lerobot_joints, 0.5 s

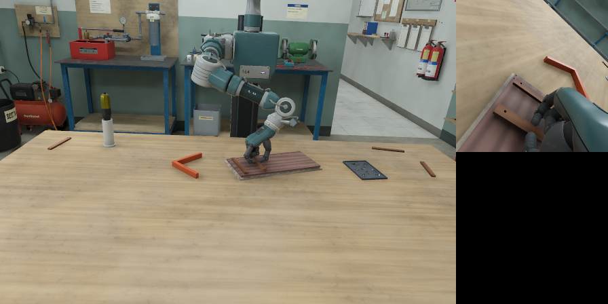R joints 82 7 -106 79 61 -101 146, 563 9 16, 6 0 -100, 35 -94 2, 3, tips 17 34 106, 18 60 107, 6 45 63, -10 43 56, -22 42 51. Torso joints 623. Base. Camera 1689 -125 527, -92 2 -38, 1 100 4
{"j1.pos": 82.2, "j2.pos": 6.6, "j3.pos": -106.4, "j4.pos": 78.8, "j5.pos": 61.3, "j6.pos": -101.2, "j7.pos": 146.2, "grip.pos": 3, "thumb_x.pos": 17.4, "thumb_y.pos": 34.3, "thumb_z.pos": 106.0, "index_x.pos": 18.2, "index_y.pos": 59.7, "index_z.pos": 107.3, "middle_x.pos": 6.4, "middle_y.pos": 45.2, "middle_z.pos": 62.6, "ring_x.pos": -10.5, "ring_y.pos": 43.1, "ring_z.pos": 55.8, "little_x.pos": -21.8, "little_y.pos": 41.6, "little_z.pos": 51.0, "t1.pos": 623.4, "forward.pos": 0.0, "left.pos": 0.0, "turn_left.pos": 0.0}

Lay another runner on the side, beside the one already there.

{"j1.pos": 81.7, "j2.pos": 6.1, "j3.pos": -106.3, "j4.pos": 77.6, "j5.pos": 61.3, "j6.pos": -101.3, "j7.pos": 146.6, "grip.pos": 0, "thumb_x.pos": 18.1, "thumb_y.pos": 39.0, "thumb_z.pos": 103.8, "index_x.pos": 19.5, "index_y.pos": 54.8, "index_z.pos": 105.3, "middle_x.pos": 6.4, "middle_y.pos": 44.4, "middle_z.pos": 63.2, "ring_x.pos": -10.7, "ring_y.pos": 43.4, "ring_z.pos": 55.5, "little_x.pos": -21.4, "little_y.pos": 41.6, "little_z.pos": 51.1, "t1.pos": 623.4, "forward.pos": -0.1, "left.pos": 0.0, "turn_left.pos": 0.0}
